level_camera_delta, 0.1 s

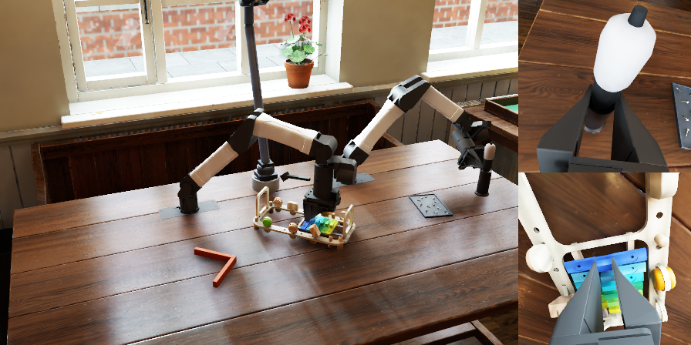R 144 900 1525, -1 100 1, 42 -1 91, 17. L 779 843 1768, 19 44 -87, -97 -2 -22, 29. Camera 952, 0 44 90, 100 1 0

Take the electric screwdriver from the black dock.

R501500500500500499498 L500500500500500500490
